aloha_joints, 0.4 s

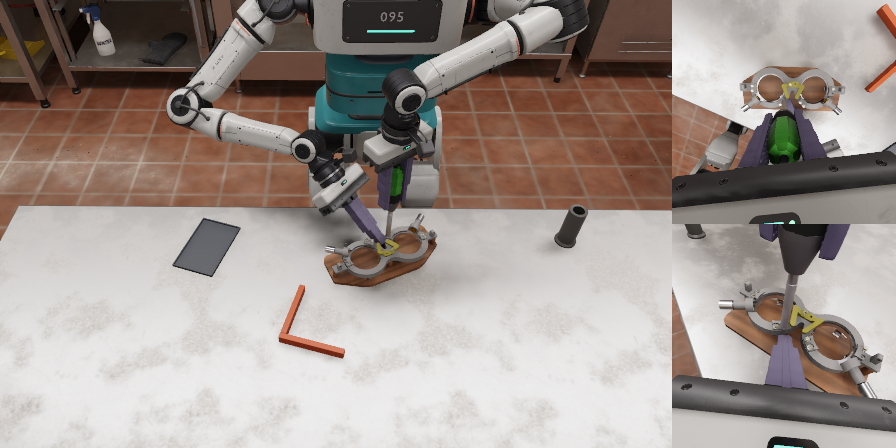R joints 32 46 -67 122 -152 44 25, 428 -23 25, 48 60 -64, 78 -63 0, 0. L joints 114 7 -114 89 -64 72 106, 438 -5 165, 0 0 -100, 56 -83 0, 33. Torso joints 324. Base. Camera 1245 -138 984, -67 2 -74, 2 100 0
[1.995, 0.130, -1.988, 1.556, -1.114, 1.259, 1.850, 0.26, 0.558, 0.794, -1.169, 2.137, -2.658, 0.772, 0.436, 0.00, 0.324, 0.000, 0.000, 0.000]

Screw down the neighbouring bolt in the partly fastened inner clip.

[1.988, 0.128, -1.992, 1.551, -1.118, 1.255, 1.848, 0.08, 0.559, 0.786, -1.182, 2.115, -2.646, 0.787, 0.431, 0.00, 0.324, 0.000, 0.000, 0.000]
